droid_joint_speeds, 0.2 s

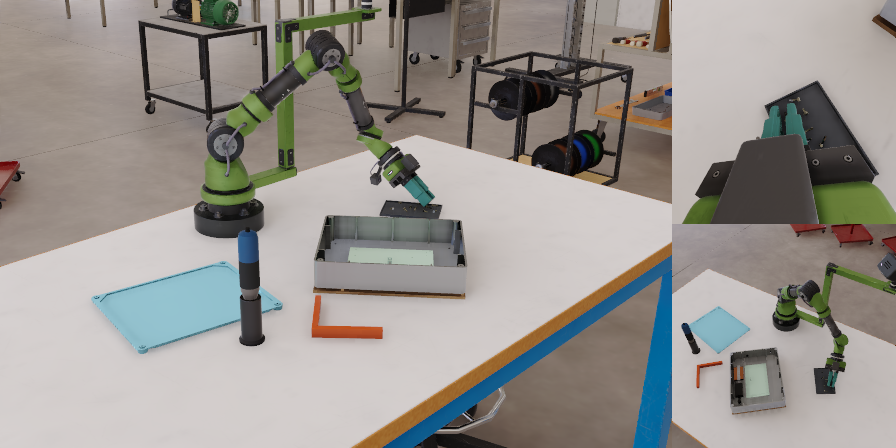R joints -52 45 27 111 -121 66 121, 271 423 28, 74 20 -65, 26 -96 0, 11. Camera 1523 -1155 803, -65 65 -39, 71 71 0

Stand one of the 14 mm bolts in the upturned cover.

[-0.01, 0.06, -0.02, -0.03, -0.05, 0.00, 0.04, 0.88]
